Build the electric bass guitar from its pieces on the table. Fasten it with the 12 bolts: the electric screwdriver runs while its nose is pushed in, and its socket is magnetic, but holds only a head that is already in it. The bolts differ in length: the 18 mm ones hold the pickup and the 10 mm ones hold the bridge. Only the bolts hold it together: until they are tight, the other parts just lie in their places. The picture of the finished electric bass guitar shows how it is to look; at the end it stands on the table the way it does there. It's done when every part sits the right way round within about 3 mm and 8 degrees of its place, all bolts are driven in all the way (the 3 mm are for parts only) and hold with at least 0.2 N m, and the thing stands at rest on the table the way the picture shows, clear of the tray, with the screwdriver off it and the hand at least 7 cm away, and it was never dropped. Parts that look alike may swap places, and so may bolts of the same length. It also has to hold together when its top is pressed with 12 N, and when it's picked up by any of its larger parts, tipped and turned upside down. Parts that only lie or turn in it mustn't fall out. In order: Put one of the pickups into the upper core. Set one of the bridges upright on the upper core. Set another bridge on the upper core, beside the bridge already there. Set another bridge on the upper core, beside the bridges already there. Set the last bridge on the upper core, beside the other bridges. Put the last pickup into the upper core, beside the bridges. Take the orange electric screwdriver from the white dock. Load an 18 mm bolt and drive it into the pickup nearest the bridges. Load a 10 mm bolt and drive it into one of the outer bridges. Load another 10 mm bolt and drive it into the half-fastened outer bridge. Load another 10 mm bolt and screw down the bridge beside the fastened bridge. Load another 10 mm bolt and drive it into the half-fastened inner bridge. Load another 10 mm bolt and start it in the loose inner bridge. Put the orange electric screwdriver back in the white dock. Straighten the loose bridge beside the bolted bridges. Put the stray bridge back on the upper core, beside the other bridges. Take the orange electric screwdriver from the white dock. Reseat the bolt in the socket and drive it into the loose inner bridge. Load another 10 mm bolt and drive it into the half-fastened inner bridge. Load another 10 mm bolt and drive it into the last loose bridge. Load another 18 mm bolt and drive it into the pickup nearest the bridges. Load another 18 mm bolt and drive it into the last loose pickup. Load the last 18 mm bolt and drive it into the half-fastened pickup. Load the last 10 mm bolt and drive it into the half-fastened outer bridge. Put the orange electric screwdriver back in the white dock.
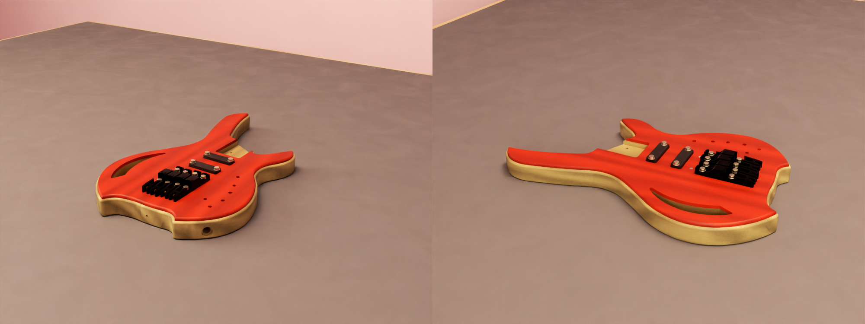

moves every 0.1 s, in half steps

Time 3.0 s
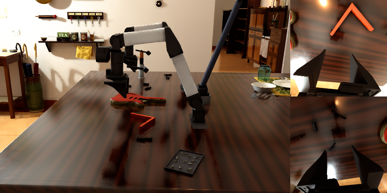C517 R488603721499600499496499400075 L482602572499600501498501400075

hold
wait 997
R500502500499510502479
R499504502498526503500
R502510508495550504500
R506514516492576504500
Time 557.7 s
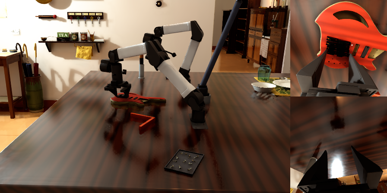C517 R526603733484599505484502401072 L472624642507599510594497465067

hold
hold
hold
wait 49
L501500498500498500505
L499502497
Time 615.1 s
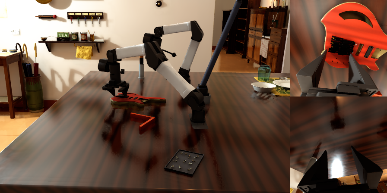C517 R526603733484599505484502401072 L469624642506599511594498466071

L504506505
L503508502
L504508501
L504504501
L503504499498500499496
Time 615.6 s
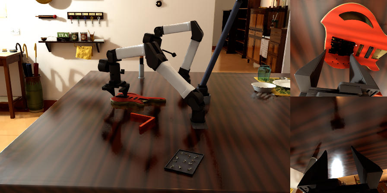C517 R526603733484599505484502401072 L469624643506599511594498466072

hold
hold
L503504499498500499496
hold
L503504499498500499496
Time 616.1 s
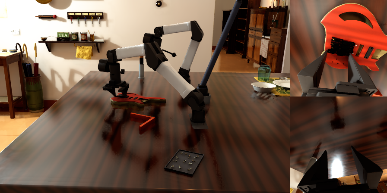C517 R526603733484599505484502401072 L469624643506599511594498466062

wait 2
L503500495
L505496493498500499496
L504494491
L504492491
hold
L503492495
hold
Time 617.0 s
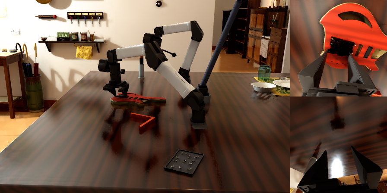C517 R526603733484599505484502401072 L469624642507599511594497466062

hold
hold
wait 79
L499498497
L501498498
L504496498
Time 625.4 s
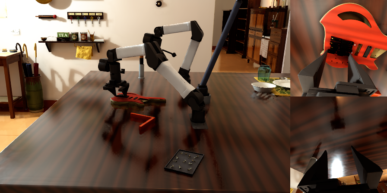C517 R526603733484599505484502401072 L469623642507599511594497466062

L506494499
L508494498
L507494500
L508494498
L507496497
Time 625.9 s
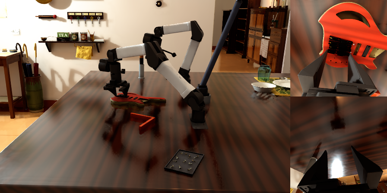C517 R526603733484599505484502401072 L471623642508599510594496466062

hold
L501496498
hold
hold
hold
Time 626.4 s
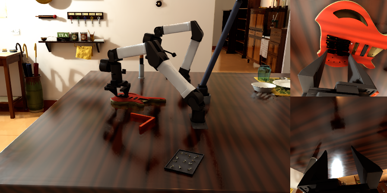C517 R526603733484599505484502401072 L472623641508599510594495466062

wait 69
L496498502
L495500504
L495502504
hold
L498502503
hold
L499504502
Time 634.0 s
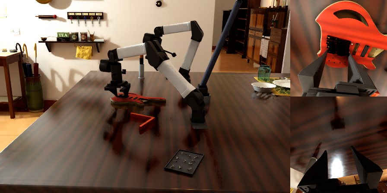C517 R526603733484599505484502401072 L472624641508599510594496466062

hold
hold
hold
L497498501501500503514
L497498501501500503504
L496496502501500503496
